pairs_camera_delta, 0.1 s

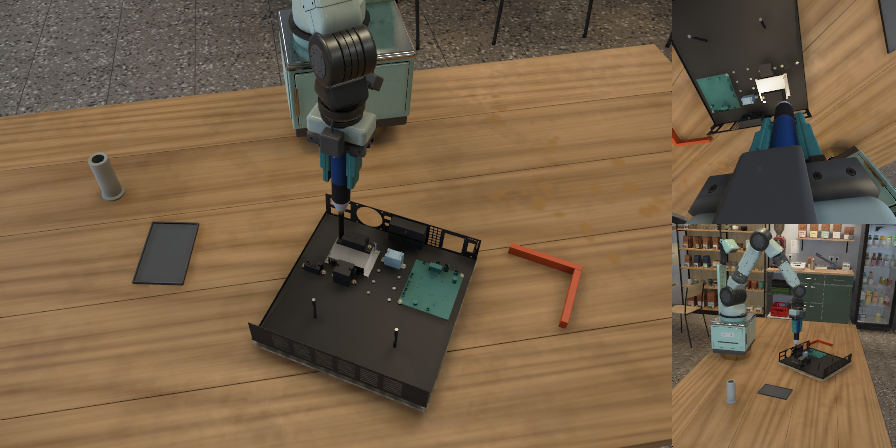R 8 -81 953, 0 67 75, -92 -30 26, 32. Camera 892, -2 -64 -76

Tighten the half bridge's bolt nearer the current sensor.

position x=+0 y=+1 z=+2 rotation rx=+0.0 ry=+0.2 rz=-0.3 grip=-10
